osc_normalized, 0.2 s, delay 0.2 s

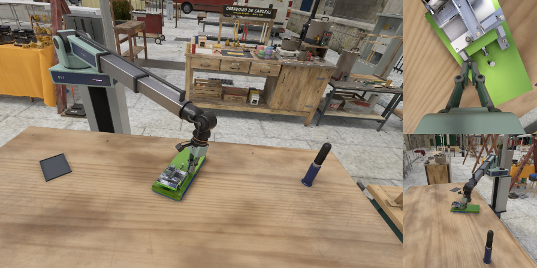R 649 710 54, 15 -20 -97, -79 -61 1, 6. Base. Camera 1292 711 686, -82 4 -57, 0 100 8

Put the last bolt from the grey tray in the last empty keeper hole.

[0.000, 0.003, -0.009, 0.000, 0.000, 0.000, 1.00, 0.000, 0.000, 0.000]
